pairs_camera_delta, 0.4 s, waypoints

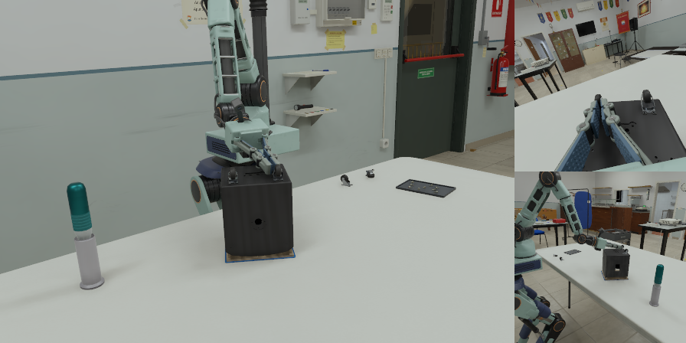R 28 -14 964, 36 49 -79, -93 14 -33, 6. Base. Camera 1216, -5 -96 -28

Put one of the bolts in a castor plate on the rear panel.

position x=+0 y=+4 z=+1 rotation rx=+0.2 ry=-0.2 rz=+0.4 grip=-5 | base forward=+0 left=+0 turn_left=+0.0
